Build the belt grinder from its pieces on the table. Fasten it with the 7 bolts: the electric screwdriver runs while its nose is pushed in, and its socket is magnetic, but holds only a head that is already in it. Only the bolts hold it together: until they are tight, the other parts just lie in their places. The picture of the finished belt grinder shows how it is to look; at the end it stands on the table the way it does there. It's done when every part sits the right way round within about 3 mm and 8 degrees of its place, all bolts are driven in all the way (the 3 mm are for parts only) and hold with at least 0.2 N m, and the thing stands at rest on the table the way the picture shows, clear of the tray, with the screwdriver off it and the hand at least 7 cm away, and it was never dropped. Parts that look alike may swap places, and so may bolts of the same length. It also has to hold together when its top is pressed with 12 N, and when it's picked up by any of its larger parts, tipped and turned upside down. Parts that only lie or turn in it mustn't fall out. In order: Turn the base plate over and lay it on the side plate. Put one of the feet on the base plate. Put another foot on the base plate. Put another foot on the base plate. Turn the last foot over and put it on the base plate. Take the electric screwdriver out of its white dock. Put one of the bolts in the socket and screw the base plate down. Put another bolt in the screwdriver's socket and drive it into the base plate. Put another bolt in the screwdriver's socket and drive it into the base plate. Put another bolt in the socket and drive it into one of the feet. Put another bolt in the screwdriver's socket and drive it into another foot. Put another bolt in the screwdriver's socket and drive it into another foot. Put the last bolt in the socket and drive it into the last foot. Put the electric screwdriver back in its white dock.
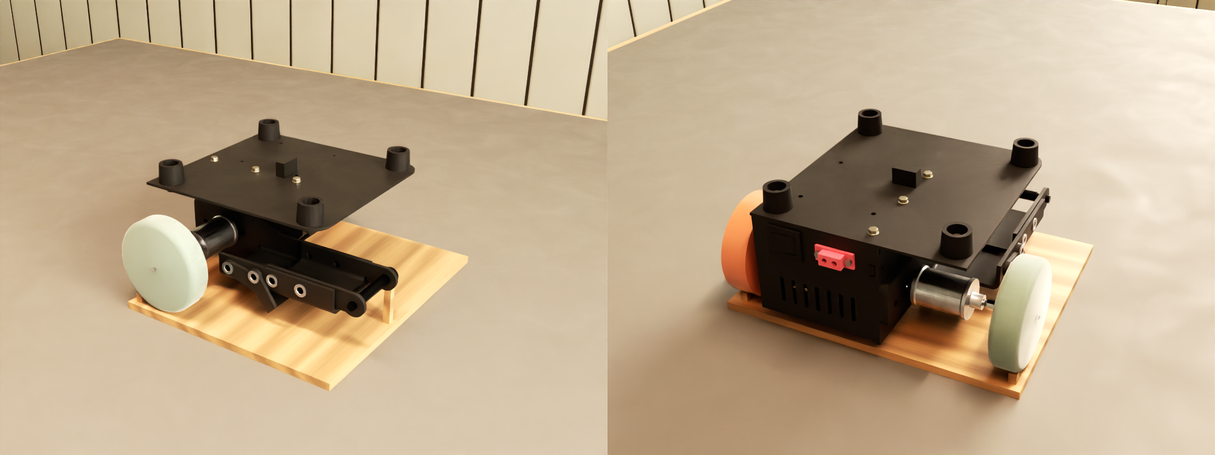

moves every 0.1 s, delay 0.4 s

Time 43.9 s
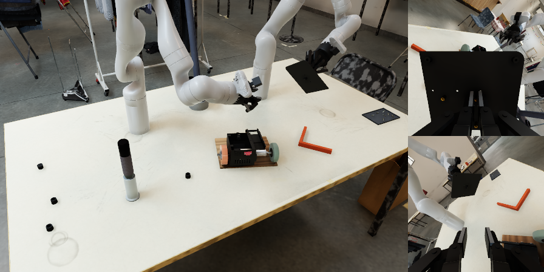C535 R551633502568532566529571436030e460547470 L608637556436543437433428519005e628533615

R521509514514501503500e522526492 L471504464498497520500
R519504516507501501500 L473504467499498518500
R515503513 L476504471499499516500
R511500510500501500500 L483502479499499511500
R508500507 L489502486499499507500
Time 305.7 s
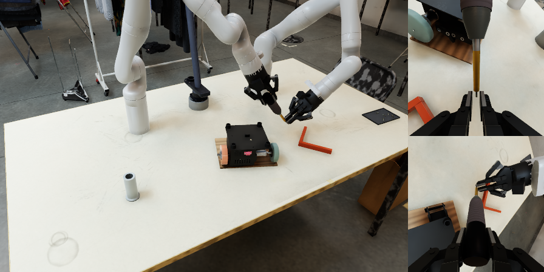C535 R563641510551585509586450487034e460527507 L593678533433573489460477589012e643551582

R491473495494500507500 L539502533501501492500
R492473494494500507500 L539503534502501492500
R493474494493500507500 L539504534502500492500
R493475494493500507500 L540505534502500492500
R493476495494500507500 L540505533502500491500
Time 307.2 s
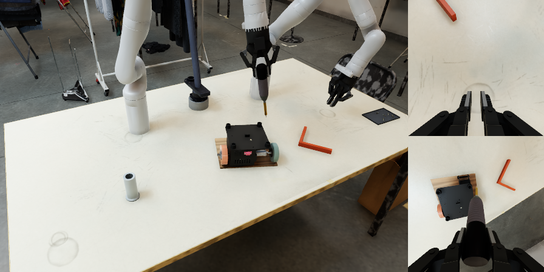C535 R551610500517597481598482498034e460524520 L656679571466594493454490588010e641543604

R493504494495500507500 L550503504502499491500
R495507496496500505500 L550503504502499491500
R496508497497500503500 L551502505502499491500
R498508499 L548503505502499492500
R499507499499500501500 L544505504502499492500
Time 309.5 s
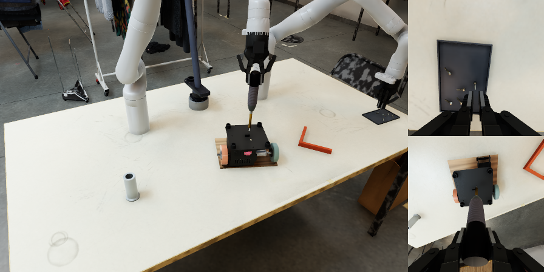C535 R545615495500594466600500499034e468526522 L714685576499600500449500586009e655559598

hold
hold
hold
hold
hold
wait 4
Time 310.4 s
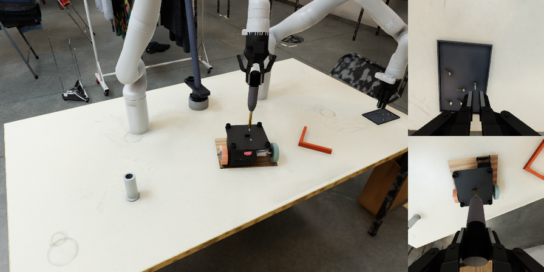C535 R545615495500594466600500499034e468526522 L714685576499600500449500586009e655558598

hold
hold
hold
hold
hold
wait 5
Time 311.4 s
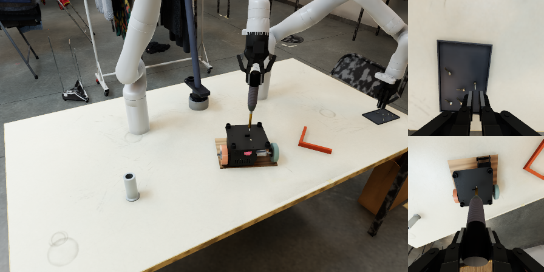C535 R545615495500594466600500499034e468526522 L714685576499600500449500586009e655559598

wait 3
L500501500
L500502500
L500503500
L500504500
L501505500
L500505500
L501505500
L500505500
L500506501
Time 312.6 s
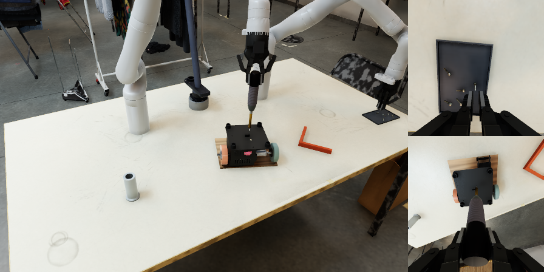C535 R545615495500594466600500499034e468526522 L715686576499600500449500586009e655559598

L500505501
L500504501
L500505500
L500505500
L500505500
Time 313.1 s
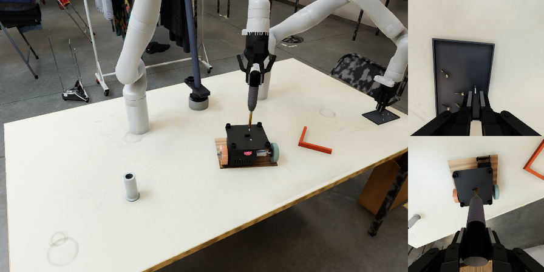C535 R545615496500594466600500499034e468526522 L715689576499600500449500586009e657561598

L500503500
L500504500
L500500500
hold
hold
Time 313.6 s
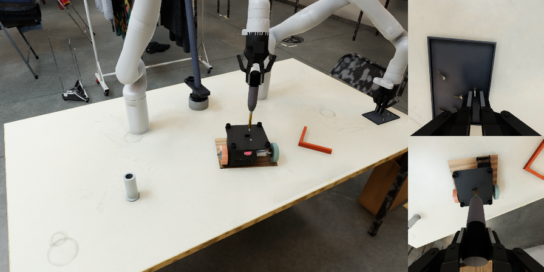C535 R545615496500594466600500499034e468526522 L715692577499600500449500586009e658562598

hold
hold
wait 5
L500500500500500500491
hold
hold
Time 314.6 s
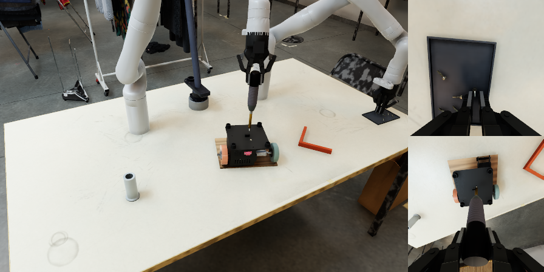C535 R545615495500594466600500499034e468526522 L715692577499600500449500586009e658562598

L500501500
hold
hold
hold
hold
hold
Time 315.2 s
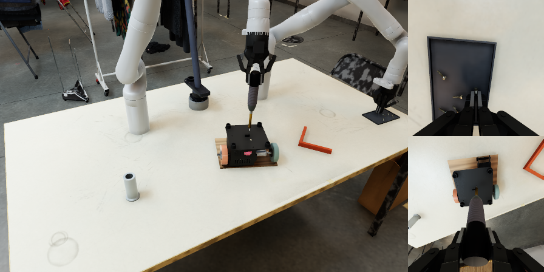C535 R545615495500594466600500499034e468526522 L715692577499600500449500586002e658562598

hold
hold
hold
hold
hold
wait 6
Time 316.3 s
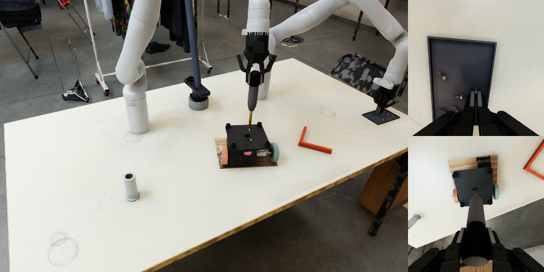C535 R545615495500594466600500499034e468526522 L715692577499600500449500586002e658562598

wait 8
R500500500
R500501500
R500503500
R500504500
R500504500
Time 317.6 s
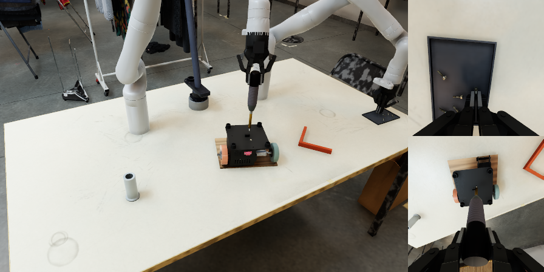C535 R545615495500594466600500499034e468526522 L715692577499600500449500586002e658562598

R500503500
R499503500
R499504500
R499504499
R500503499
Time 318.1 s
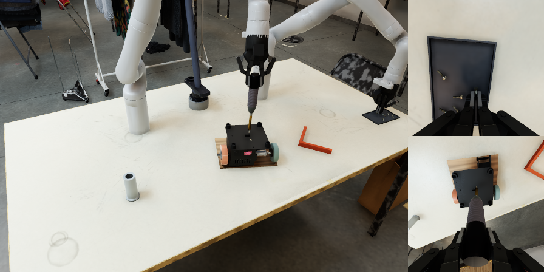C535 R545617495500594466600500499034e469527522 L715692577499600500449500586002e658562598

R500503500
R500504500
R500504500
R499502500
R499502500
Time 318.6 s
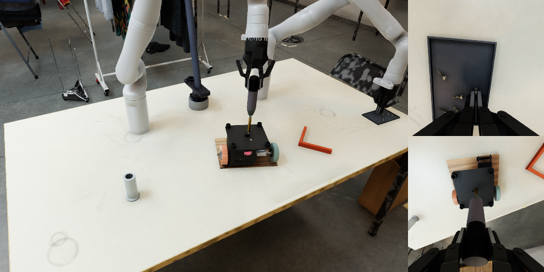C535 R545619495500594466600500499034e469527521 L715692577499600500449500586002e658562598

hold
R500503500
R500499500500500500500 L500500500
hold
hold
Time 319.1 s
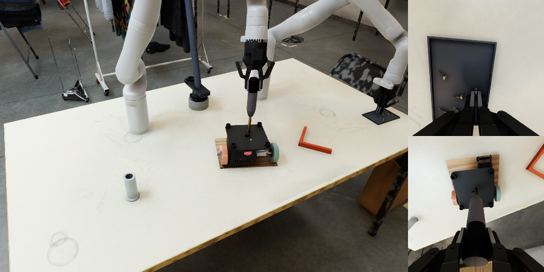C535 R545620495501594466600499499034e469527521 L715692577499600500449500586002e658562598

hold
hold
hold
hold
hold
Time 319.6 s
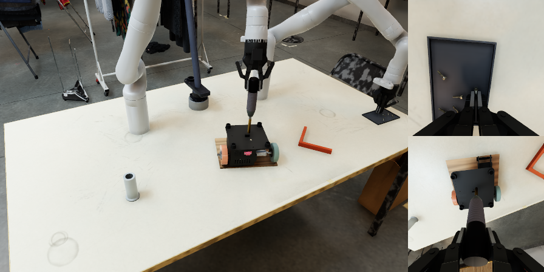C535 R545620495501594466600499499034e469527521 L715692577499600500449500586002e658562598

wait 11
R500500500
R500503500
R500506500
R500508500
R500507500
R500506500
R500506500
R500507500
hold
hold
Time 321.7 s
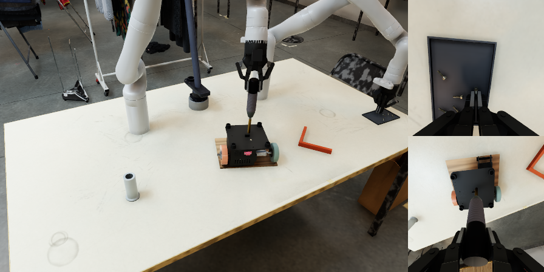C535 R545621495501594466600499499034e469527521 L715692577499600500449500586002e658562598

hold
R500506500
hold
R500505500
hold
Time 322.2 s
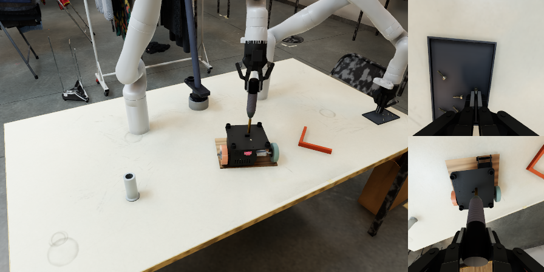C535 R545621495501594466600499499034e469527521 L715692577499600500449500586002e658562598

R499506500
hold
hold
R500506500
hold
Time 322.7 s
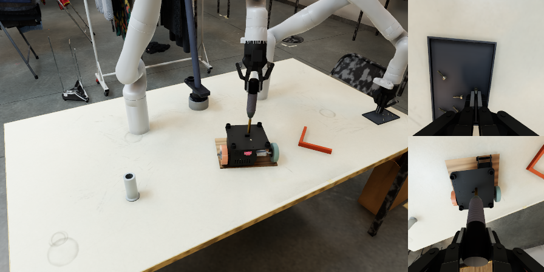C535 R545621495501594466600499499034e469527521 L715692577499600500449500586002e658562598

hold
hold
hold
R500506500
hold
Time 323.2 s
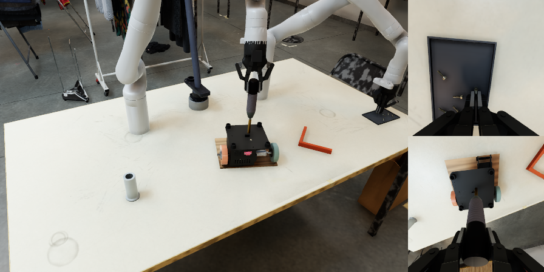C535 R545622495501594466600498500034e468526521 L715692577499600500449500586002e658562598

hold
hold
hold
hold
Re500502489
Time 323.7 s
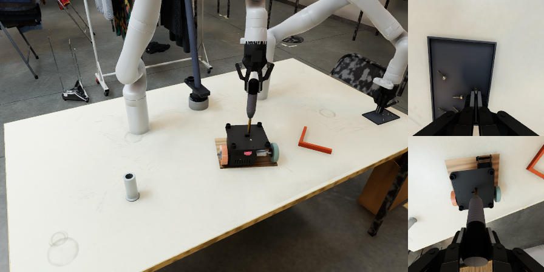C535 R545622495501594466600499499034e469527521 L715692577499600500449500586002e658562598

R499506500
hold
hold
R499507500
R499506500
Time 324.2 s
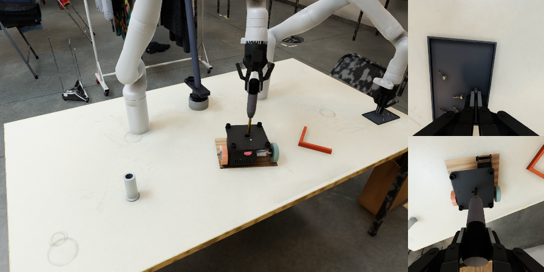C535 R545622495501594465600499499033e469527519 L715692577499600500449500586002e658562598

hold
hold
hold
R499506501
R499507500
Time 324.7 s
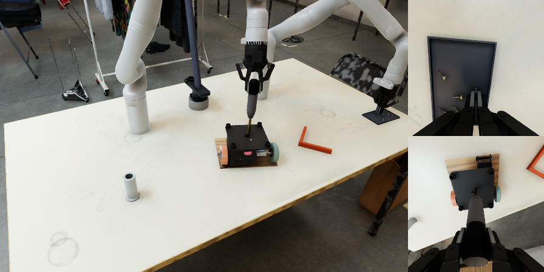C535 R545622495501594466600499499033e469527518 L715692577499600500449500586002e658562598

hold
hold
hold
R500506500
R499507500
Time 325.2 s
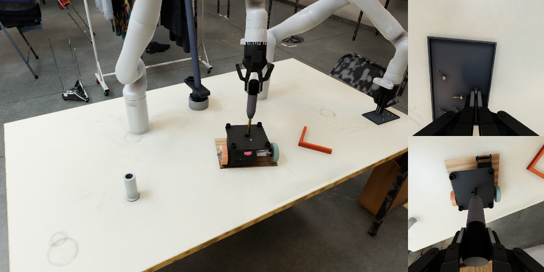C535 R545622495501594466600498499033e469527519 L715692577499600500449500586002e658562598

hold
hold
hold
hold
Re502502495
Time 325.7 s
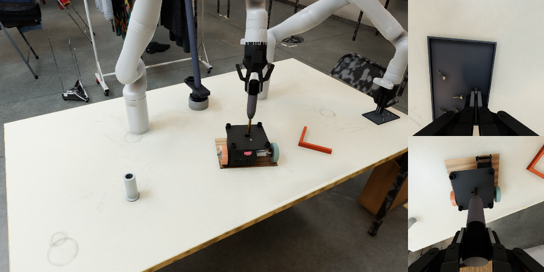C535 R545623495501594466600499499033e469527518 L715692577499600500449500586002e658562598

hold
hold
hold
hold
hold
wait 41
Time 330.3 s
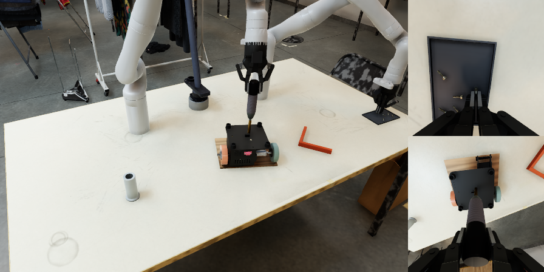C535 R545623495501594466600499499033e469527518 L715692577499600500449500586002e658562598

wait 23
R499505500 L500498500
R499503500 L500495500
R499500501 L497488498500500501500
R499497501 L492483497499500503500
R499491501 L485477494498501505500
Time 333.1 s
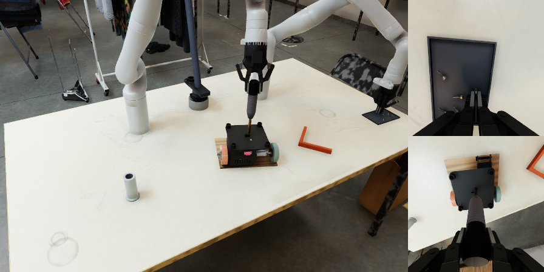C535 R545623495501594466600499499033e469527517 L715692577499600500449500586002e658562598

R499484501501500500500 L477474492498501508500
R501478502502500499500 L469470488497501510500
R503479502503500497500 L463470486496501512500
R504484503504500495500 L460473486496501512500
R505487504506500492500 L458479484496501513500
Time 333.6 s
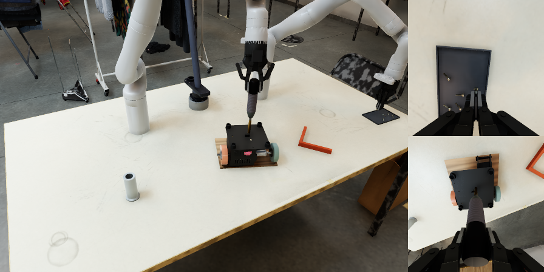C535 R545621495501594466600499499033e469527518 L711685575496600499449499586002e655558599

R506493505507500492500 L455486483496500513500
R506494505507500491500 L453491483496500513500
R507496506507500491500 L452495482496500513500
R507496506507500491500 L451500480496501513500
R507501505508500492500 L451502481496500513500
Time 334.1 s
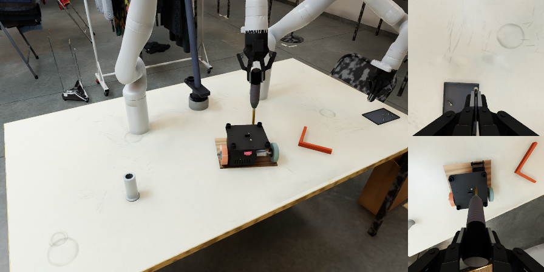C535 R546613497508596472600492499033e463525518 L692671568477597493451495587002e650552602

R507505505508500491500 L450502482496500513500
R506511505508500491500 L450502483496500512500e501501497
R506516506507499491500 L450502483496500512500
R506520505507500491500 L450502482496500513500
R505521506508500491500 L450501482496499513500
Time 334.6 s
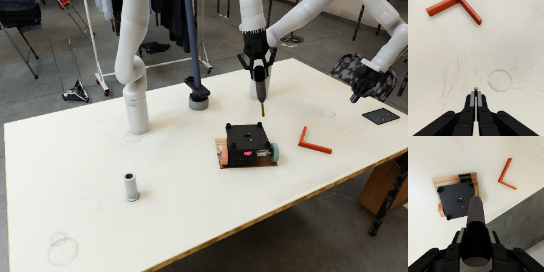C535 R550612499524596486597475497033e454523517 L664669558454588486453489588002e649550603

R505522506508500491500 L449501481497499513500
R506523506507500491500 L450501481497499512500
R506524506507500492500 L450504481497500512500
R507523506506500493500 L452508482496499512500
R507521506505500494500 L453512482496499512500e516522490
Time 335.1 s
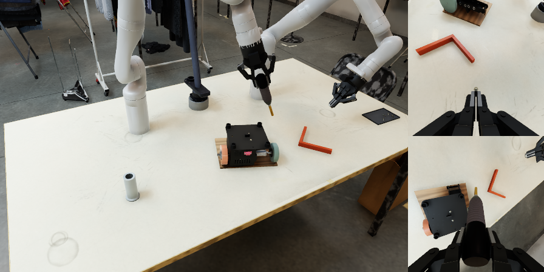C535 R553621502538593497592462493033e450522515 L641670550438576482456485589002e650552602

R508518508504500496500 L453515481497498512500
R508515508 L454516482497499511500
R507512508 L457516485498499509500
R506508505 L464514487498499506500
R504504502 L471512489499499504500
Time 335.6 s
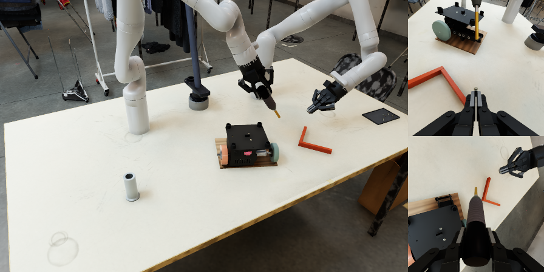C535 R557633505550586506586451488033e451524509 L615672541423559477459481589002e656559598

R502502501 L482509493499499502500
L489505497
L496502499
L498501500
R500498500501500499500
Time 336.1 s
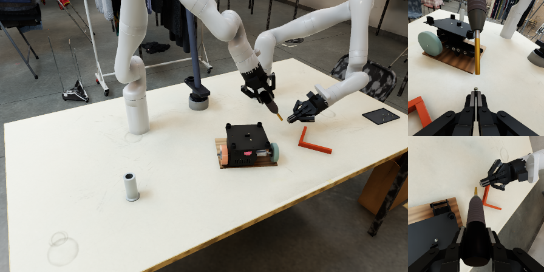C535 R560639508551586508586450487033e456526506 L594680533415546475461477589002e663573591

hold
hold
hold
hold
hold
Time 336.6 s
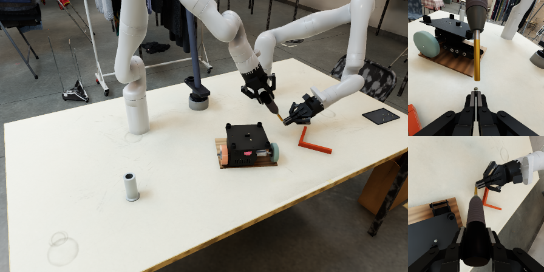C535 R560639508551585508586450487033e456526506 L590681532415546474460478589002e664575590

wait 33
R501500500
R503501500
R504503501
R504503501
R503503502
R502502502 L501499500
R502501502
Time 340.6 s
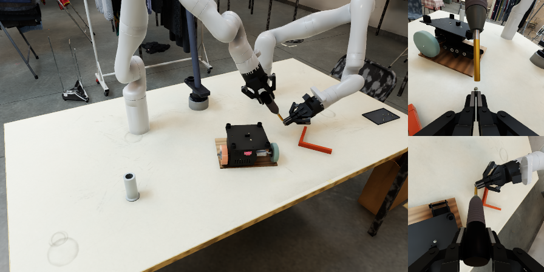C535 R561639508552585508585450487033e456526505 L590681532415546474460478589002e664575590

R502500501
R502499501 L499500500500500500500
R502499501 L499499500502501496500
L500498501504502492500
L501497500506503488500
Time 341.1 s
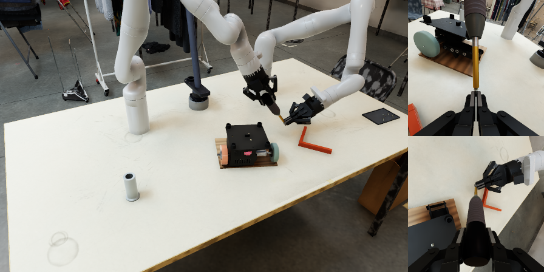C535 R562641508552585508585449487033e459527505 L591681532415546474460478589002e664574591

R501500501500500499500 L501497501507504486500
R500500501 L501496500507505484500
R501501501 L501496500506504485500
R501504502 L500498500504503490500
R503505503 L500498500502501496500
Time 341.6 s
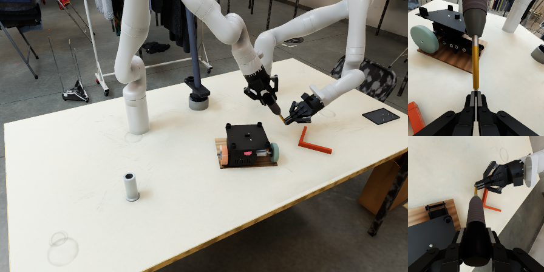C535 R563641509551585509586450487033e459527505 L591681533420556478460477589002e657566587

R505505504
R506504504 L499498499500500500500
R504502504
R501501503
R499499501
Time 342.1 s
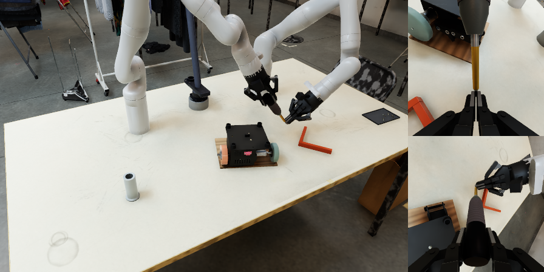C535 R564642509552585509585449487033e460527505 L592680533433573488460478589002e642552580

R497499500
R497500500
L499498499
hold
hold
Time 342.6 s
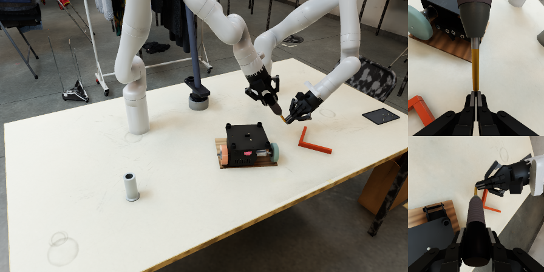C535 R564642509551585508586450487033e460527505 L592680533434574489460478589002e642551580

hold
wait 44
L499500499500500501514
L499500499500500501506
hold
hold
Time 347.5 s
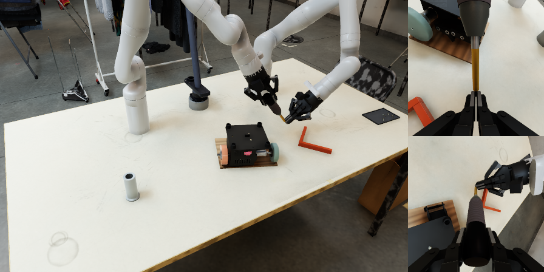C535 R564642509552585508585449487033e460527505 L592680533433574489460478589002e642551580

hold
hold
L501500501
R500498499 L502498501
R498496498 L505495502500499499500
